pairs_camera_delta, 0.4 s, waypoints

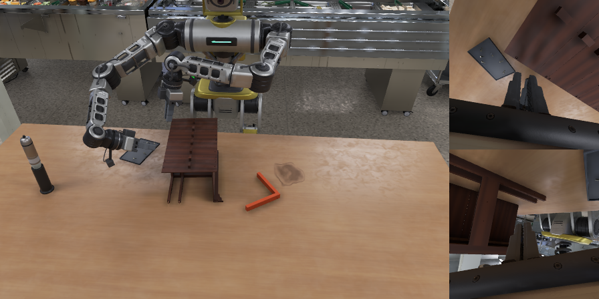R -268 -9 1306, 79 16 60, -58 -16 80, 2. L -205 -119 1301, -19 84 51, 41 54 -74, 12. Base. Camera 888, -1 -79 -61

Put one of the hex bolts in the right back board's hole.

R: position x=-10 y=-45 z=-33 rotation rx=+5.6 ry=-7.1 rz=+10.6 grip=-2 | L: position x=-13 y=-17 z=-24 rotation rx=-6.3 ry=-10.0 rz=+4.7
